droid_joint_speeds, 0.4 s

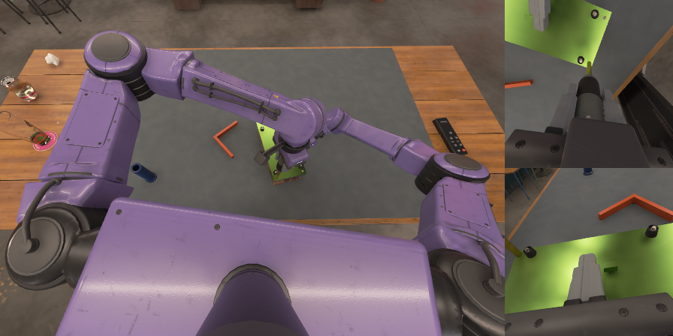R joints 64 37 83 74 125 73 -127, 462 -58 88, -33 81 -48, 92 38 0, 0. L joints 96 12 82 112 -57 -98 70, 330 -52 225, 0 1 -100, -86 -51 -1, 33. Torso joints 801. Base. Camera 103 8 731, 36 5 -93, 14 -99 0

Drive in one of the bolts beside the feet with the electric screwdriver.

[0.00, 0.00, 0.00, 0.00, 0.00, 0.00, 0.00, 1.00, 0.00, 0.00, 0.00, 0.00, 0.00, 0.00, 0.00, 0.75, 0.000, 0.000, 0.000, 0.000]
